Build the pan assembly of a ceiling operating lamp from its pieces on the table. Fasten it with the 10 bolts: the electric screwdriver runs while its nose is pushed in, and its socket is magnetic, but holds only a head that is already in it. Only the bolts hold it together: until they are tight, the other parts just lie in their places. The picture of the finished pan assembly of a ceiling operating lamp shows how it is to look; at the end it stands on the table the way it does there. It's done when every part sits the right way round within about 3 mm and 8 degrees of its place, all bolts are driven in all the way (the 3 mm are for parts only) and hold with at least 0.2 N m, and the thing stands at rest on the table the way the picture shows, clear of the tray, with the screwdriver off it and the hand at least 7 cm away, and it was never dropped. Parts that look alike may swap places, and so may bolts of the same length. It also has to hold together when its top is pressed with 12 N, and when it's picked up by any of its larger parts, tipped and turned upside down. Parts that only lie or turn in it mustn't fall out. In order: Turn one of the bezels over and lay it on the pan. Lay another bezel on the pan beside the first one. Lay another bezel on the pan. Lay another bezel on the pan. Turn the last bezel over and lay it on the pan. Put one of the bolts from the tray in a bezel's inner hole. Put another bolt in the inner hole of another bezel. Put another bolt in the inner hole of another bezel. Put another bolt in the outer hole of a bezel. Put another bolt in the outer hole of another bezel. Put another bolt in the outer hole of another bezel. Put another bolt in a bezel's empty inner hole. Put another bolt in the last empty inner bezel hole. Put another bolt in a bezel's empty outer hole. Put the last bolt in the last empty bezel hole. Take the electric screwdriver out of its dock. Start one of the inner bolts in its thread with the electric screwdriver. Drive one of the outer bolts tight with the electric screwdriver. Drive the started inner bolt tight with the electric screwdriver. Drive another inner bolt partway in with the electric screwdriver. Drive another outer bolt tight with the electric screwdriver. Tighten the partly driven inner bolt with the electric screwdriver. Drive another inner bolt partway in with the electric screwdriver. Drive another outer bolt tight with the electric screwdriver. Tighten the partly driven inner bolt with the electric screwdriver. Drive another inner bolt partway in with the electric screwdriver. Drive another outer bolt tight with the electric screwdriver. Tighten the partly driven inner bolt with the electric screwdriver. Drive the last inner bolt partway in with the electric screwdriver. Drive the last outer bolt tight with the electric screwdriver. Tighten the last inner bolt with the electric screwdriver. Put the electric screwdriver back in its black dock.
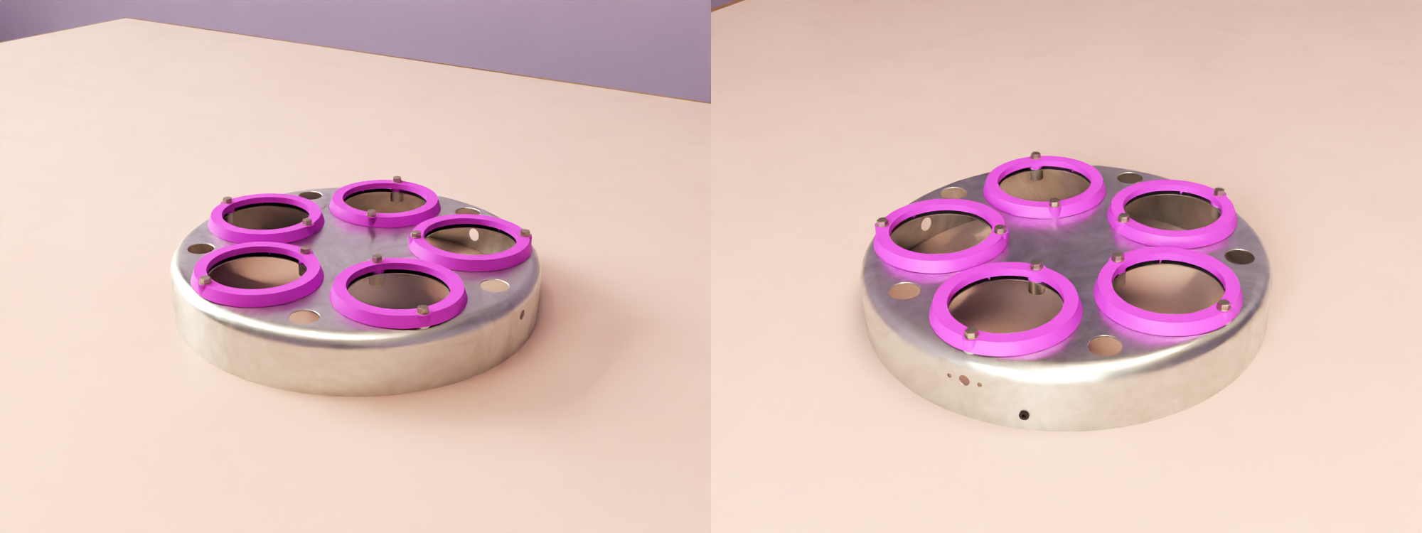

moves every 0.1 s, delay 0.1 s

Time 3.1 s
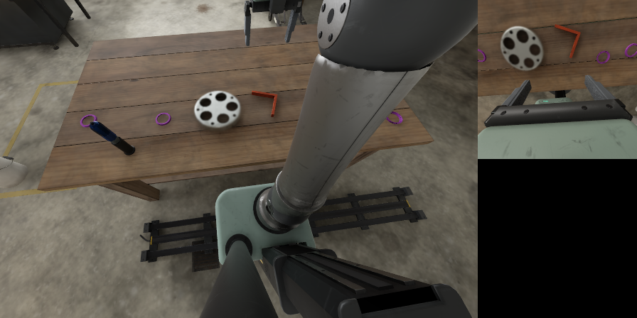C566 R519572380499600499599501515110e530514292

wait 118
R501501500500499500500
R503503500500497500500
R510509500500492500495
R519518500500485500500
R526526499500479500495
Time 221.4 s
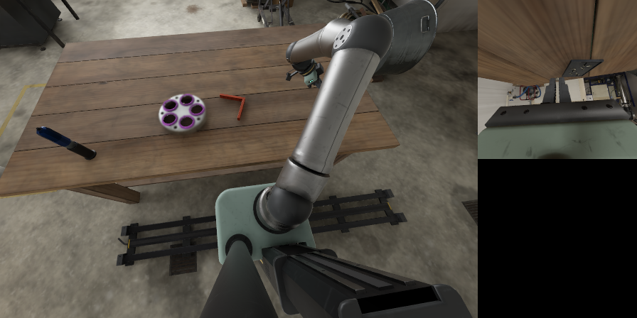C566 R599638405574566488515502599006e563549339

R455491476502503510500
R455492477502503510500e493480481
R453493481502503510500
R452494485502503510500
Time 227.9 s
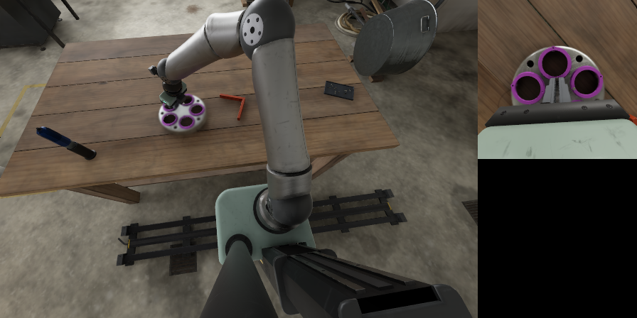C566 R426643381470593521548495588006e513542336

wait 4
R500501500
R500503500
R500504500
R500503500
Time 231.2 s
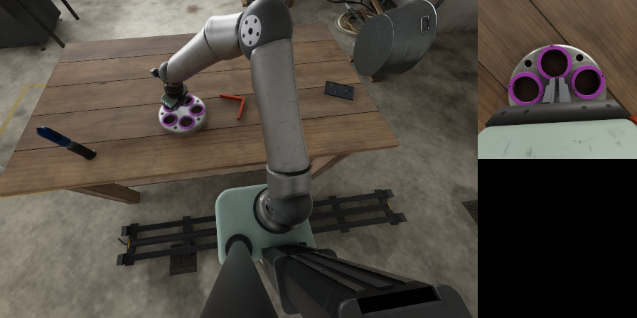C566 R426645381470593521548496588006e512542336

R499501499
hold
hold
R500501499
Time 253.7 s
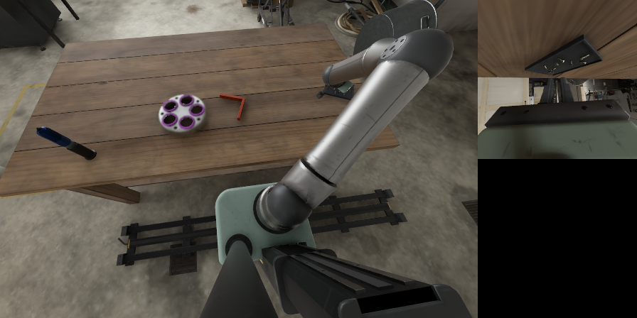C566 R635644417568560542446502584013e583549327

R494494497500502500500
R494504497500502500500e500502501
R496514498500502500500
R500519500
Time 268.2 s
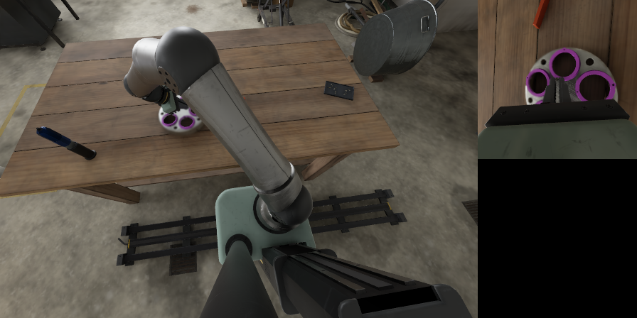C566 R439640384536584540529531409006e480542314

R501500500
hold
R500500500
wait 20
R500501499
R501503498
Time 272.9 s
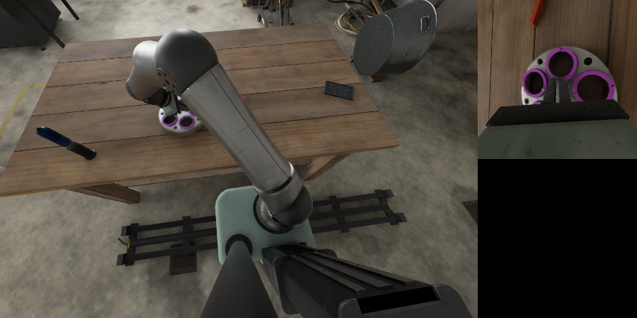C566 R439643383536584540529530409006e479543314

R500503500
R500503500
hold
hold
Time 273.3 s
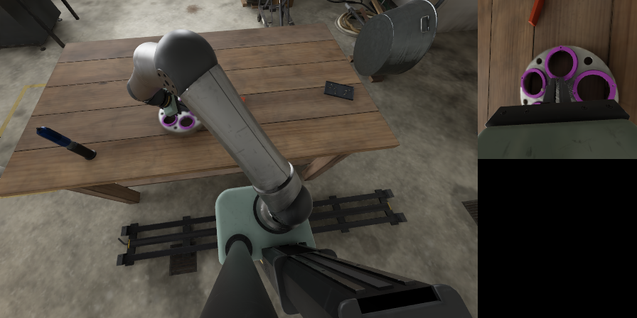C566 R439644383536584540529530409006e479543315

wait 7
R500501500
R500503500
R500504500
R500504500
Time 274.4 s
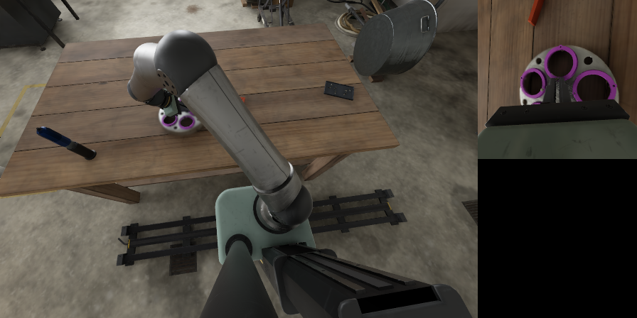C566 R439645384536584540529531409006e479543315

R501504500
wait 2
R501504501
R500504501
R499504500
R499504499
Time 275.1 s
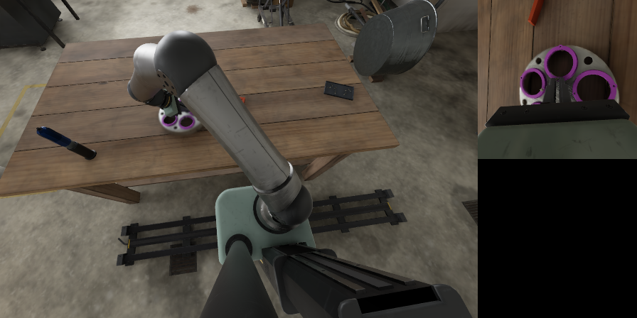C566 R439645384536584540529530409006e479544315

R499504498
R500504498
R501504498
hold
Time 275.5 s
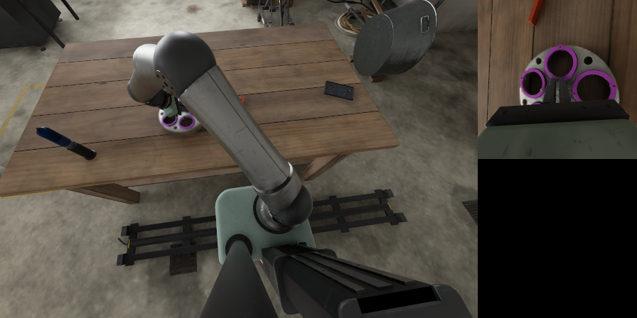C566 R439645383536584541529531410006e478543314

R500504499499501500500
hold
R500503499
hold
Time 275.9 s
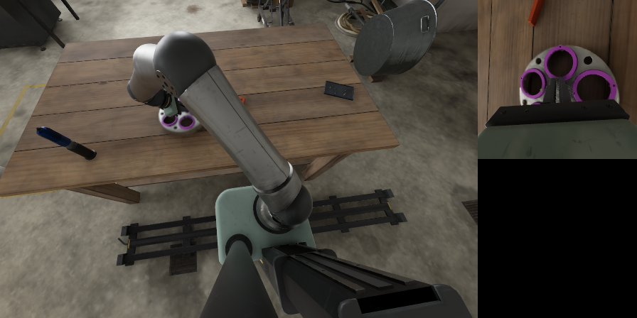C566 R439645384536584540529531409006e478544315

hold
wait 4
R500503499500500500514
R500503499500500500505
hold
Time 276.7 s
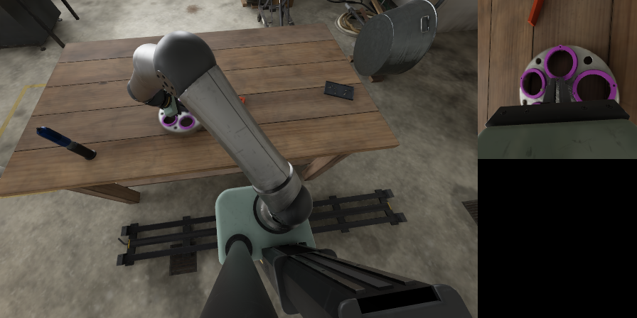C566 R439644384536584541529532410015e478544314

hold
hold
hold
hold
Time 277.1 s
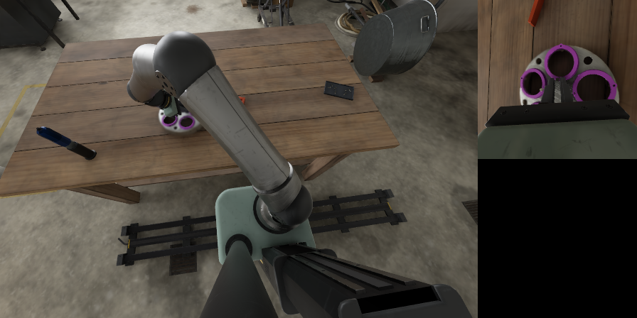C566 R439645383536584540529531409010e478544314

hold
hold
hold
hold
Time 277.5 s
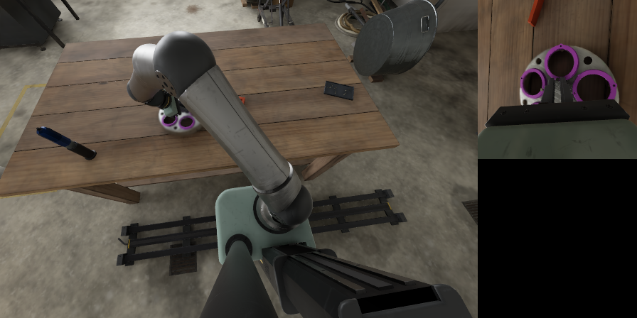C566 R439645383536584540529531409010e478544314

hold
hold
hold
hold
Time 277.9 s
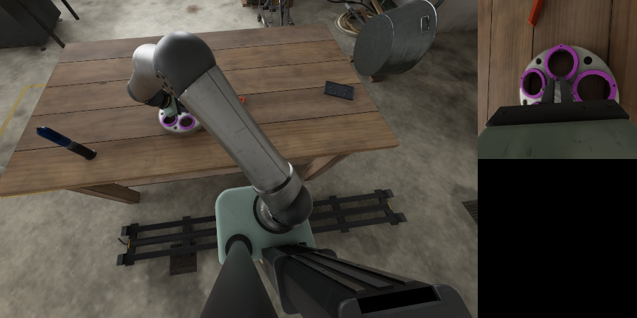C566 R439645383536584540529531409010e478544314

hold
hold
hold
hold
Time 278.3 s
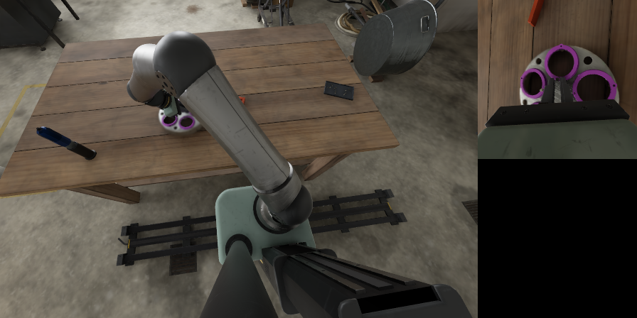C566 R439645383536584540529531409010e478544314

hold
hold
hold
hold
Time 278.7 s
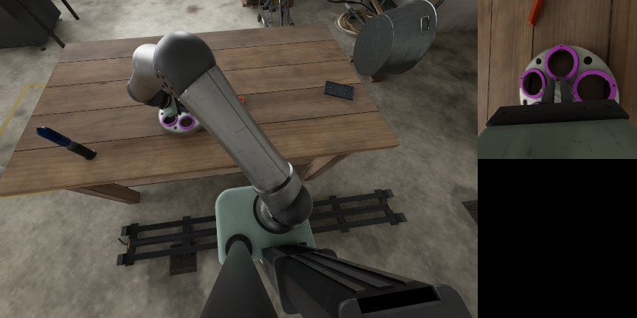C566 R439645383536584540529531409010e478544314

hold
hold
hold
hold
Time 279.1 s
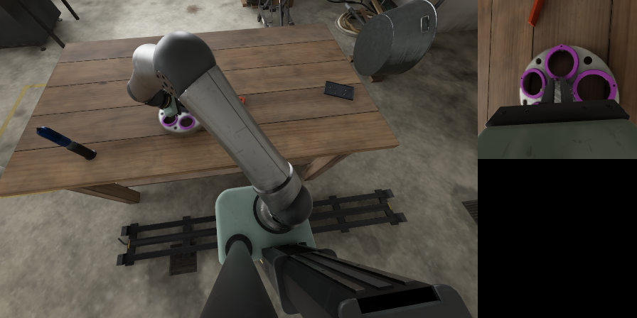C566 R439645383536584540529531409010e478544314

hold
hold
hold
hold
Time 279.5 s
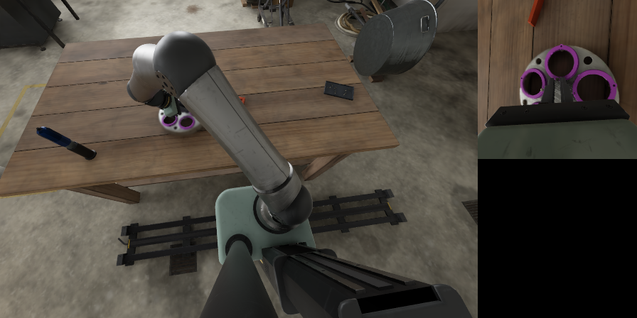C566 R439645383536584540529531409010e478544314

hold
hold
hold
hold
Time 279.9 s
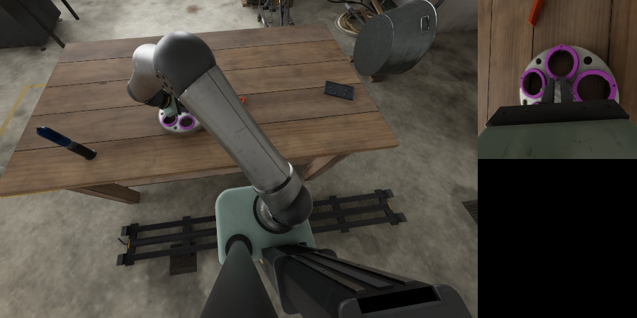C566 R439645383536584540529531409010e478544314

hold
hold
hold
hold
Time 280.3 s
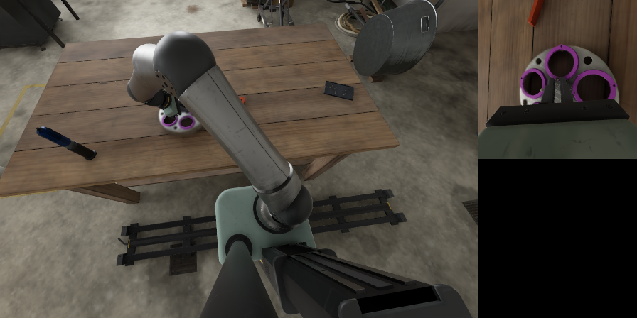C566 R439645383536584540529531409010e478544314

hold
hold
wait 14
R500503500
R500501500
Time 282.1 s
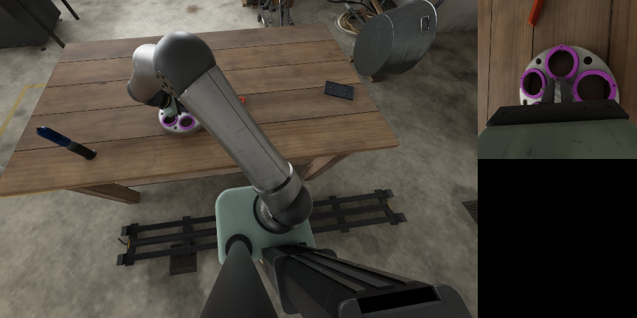C566 R439645383536584540529531409010e478544314

R500495500499500501500e506497503
R500486499498500501500
R501478499494502503500
R501475498488505507500
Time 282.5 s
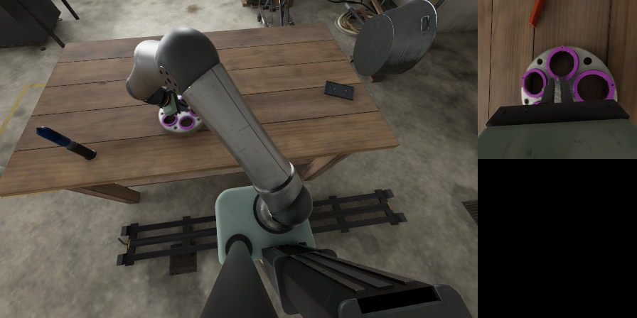C566 R439640383536586538528529408011e482541315

R502477500483507510500
R501483501480506511500
R500489501482505509500
R500494501489503506500
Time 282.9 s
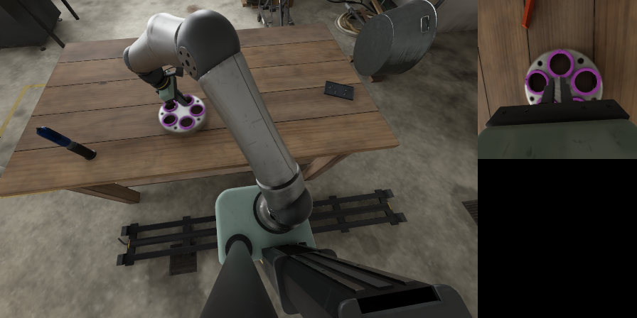C566 R440632383525596512517508402011e491540322

R499497500495501503500
R500499500
hold
hold
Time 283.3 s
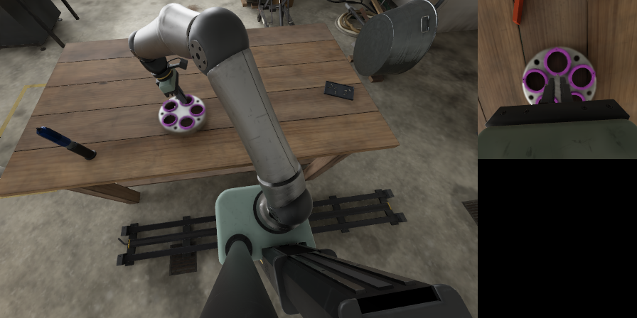C566 R440631383521598504515501401011e492540324

hold
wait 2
B500494500
B500480500
B500464500
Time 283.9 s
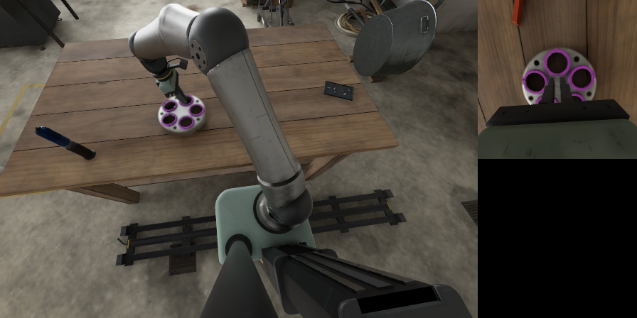C566 R440631383521598504515501401011e493540324

B500454500
B500453500
B500460500
B500475500
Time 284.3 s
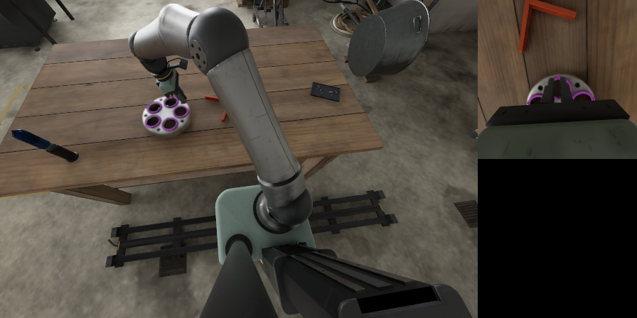C566 R440631383521598504515501401011e489541323

B500491500
hold
hold
hold
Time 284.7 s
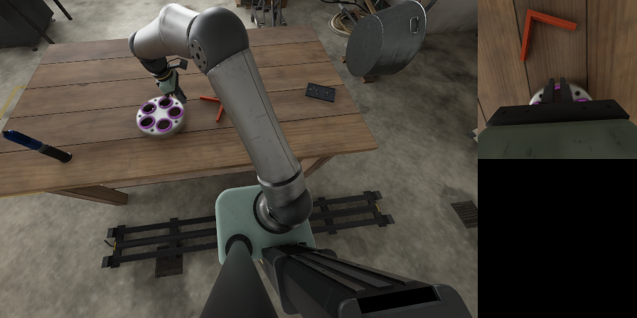C566 R440631383521598504515501401011e492540324

hold
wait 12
R501500500
R504500499500500501500
R511500498500501502500
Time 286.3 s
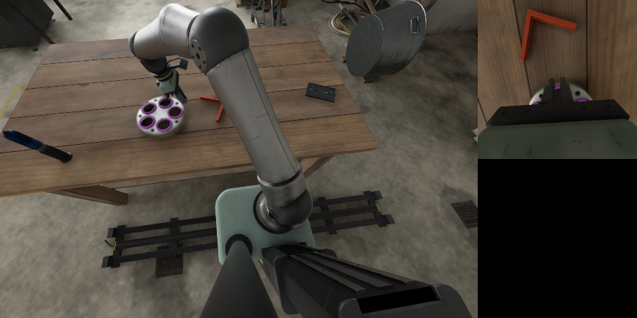C566 R440631383521598504515501401011e492540324

R522501496500503505500
R533502495499504507500
R542501494499504509500
R547501494499504510504
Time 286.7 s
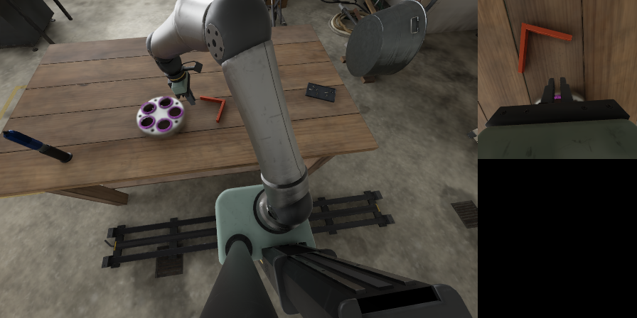C566 R454632381511599503510502401011e504531320

R550501493499505510500
R549502493499505510500
R550502493500505510497
R552502496500505510500
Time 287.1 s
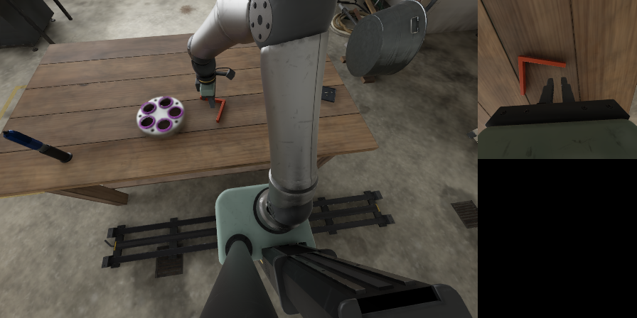C566 R476632378496600502502502400012e520523312

R552501502500505511500
R551500509500505511500
R550499513500505511500e531498499
R549499514500505511500
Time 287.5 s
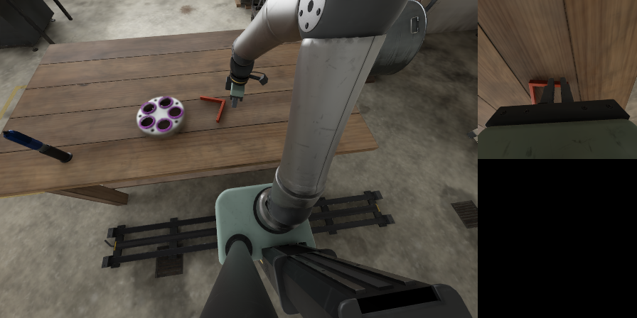C566 R499632381479598503494502400012e533520309

R550499514501505511500
R549499513502505511500
R548500512502505511500
R548501512501505511500
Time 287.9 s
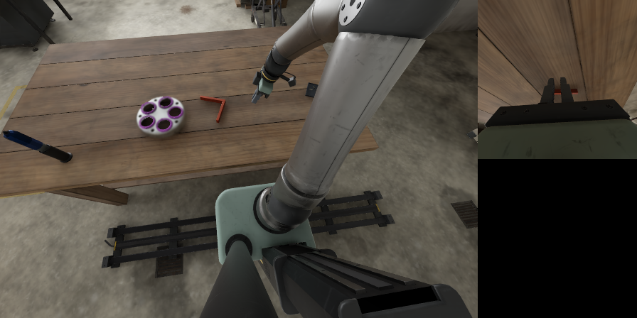C566 R521632387463593508486503401012e545521310

R549501512501505511500
R550501513502506510500
R550500513503506510500
R549499513503505511500e536515506
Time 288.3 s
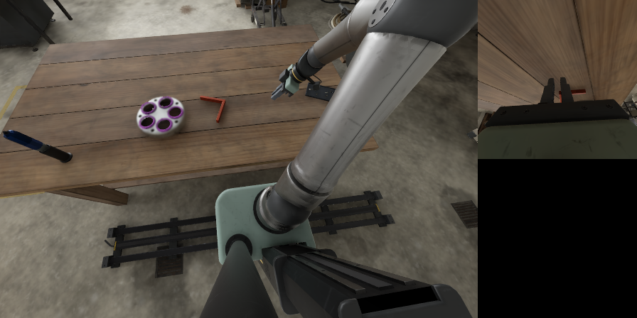C566 R541632392451586513478502402012e555524312

R549499514503505511500
R548501516503505510500
R546505519503505510500
R544507522504505510500
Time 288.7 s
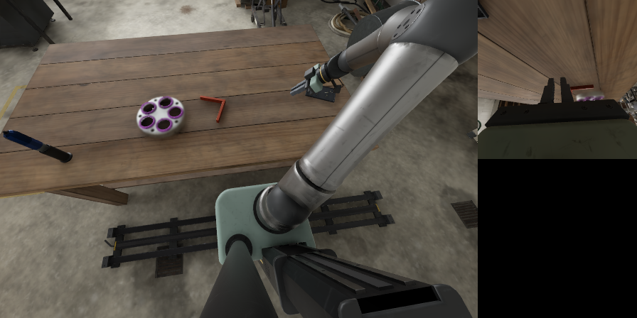C566 R565632400438575522470502405012e574535317

R541508525504505510500
R539508528504505510500
R540509529504505509500
R540510529504505509500
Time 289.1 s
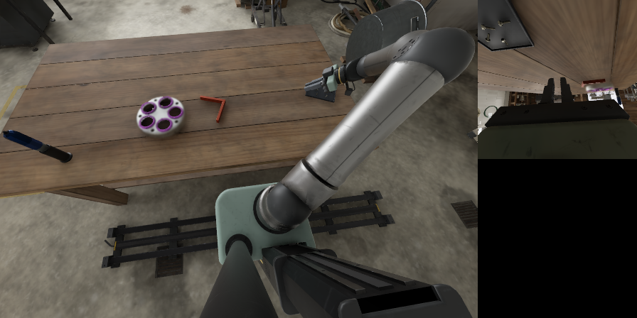C566 R581635410430565529463503407012e585546322

R536511528504505509500
R530513526504505508500
R521516522503504506500
R512518517502502504500
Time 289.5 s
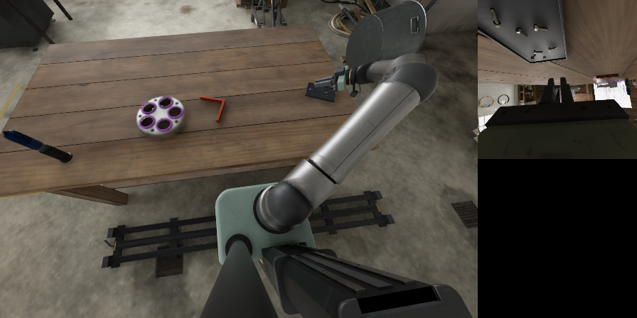C566 R596640421425554537457502410012e596566329

R502518510
R496516505
R496510502
R499506501500501500500
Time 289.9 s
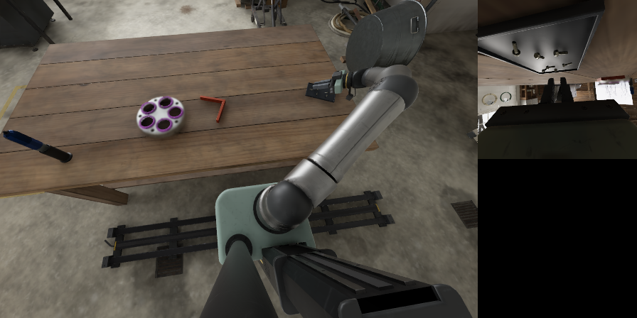C566 R597647425424552539456502410012e599576333

hold
hold
hold
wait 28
R499502500
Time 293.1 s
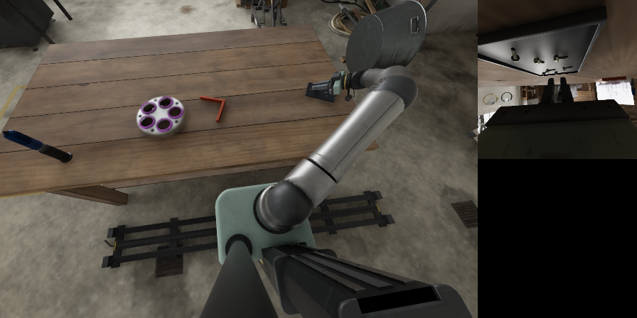C566 R597648425424552539455502411012e599577333

R498505501500499500500
R498507502
R499507501500499500500
R500506501
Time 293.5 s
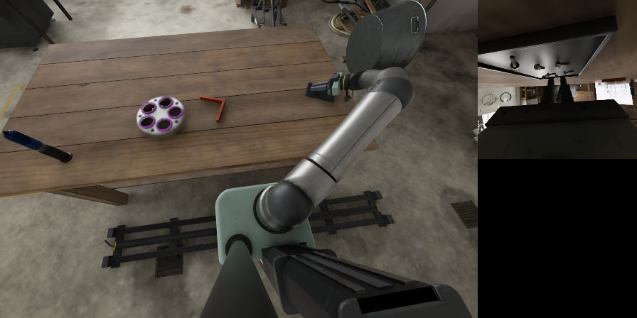C566 R597651426424552538457502410012e599579334

R500505501
R500504500
hold
hold
hold
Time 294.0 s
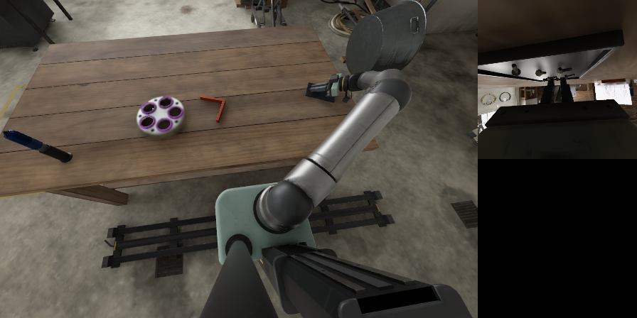C566 R597652426423551538457503410012e599580334

hold
hold
hold
hold
hold
R500502500
R499502500
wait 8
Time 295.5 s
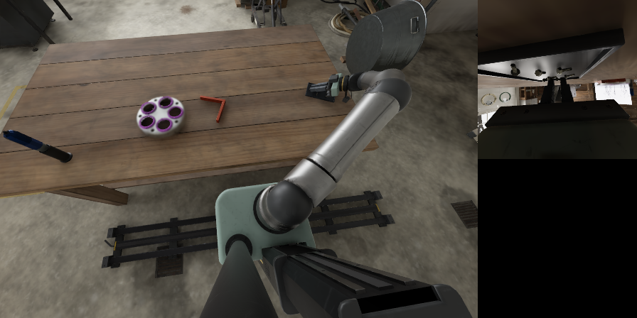C566 R596652426423552538457503410012e599580334

R500502500500500499488
hold
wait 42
R500501500
R499498499
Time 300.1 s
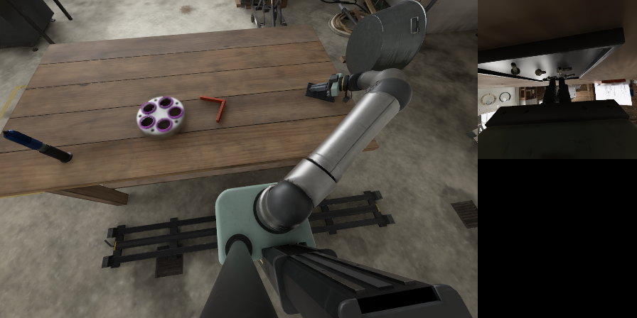C566 R596652426424552538457503410006e599579334

R499491499
R497483500
R488479501499498498500
R477478501498496496500
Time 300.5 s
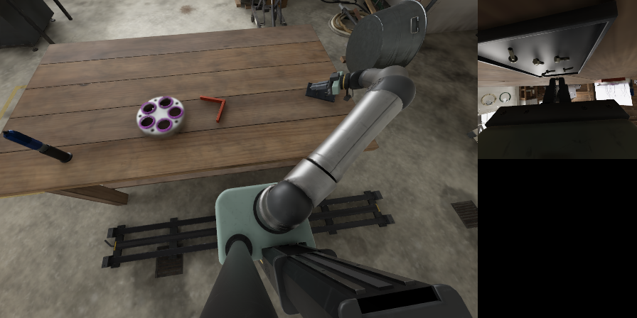C566 R595647426424553538457503410006e597574333

R465482501497494494500e482473502
R456487501497493493500
R450490500497492492500
R449490499497492491500
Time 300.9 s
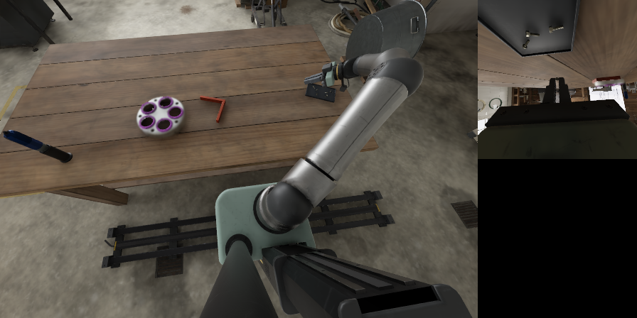C566 R581640427426560530464503407006e590565334

R448490499497492491500
R447490500497492491500
R448490501497492491500
R450489501498492491500
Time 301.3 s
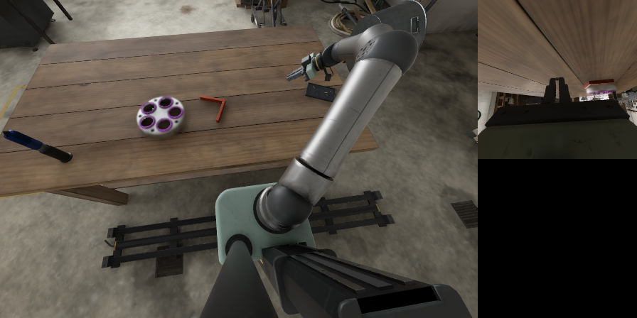C566 R555636426433572517478503403006e572551337

R450491497498491491500
R451494492498492491500
R451496488499492491500
R451497486500491491500
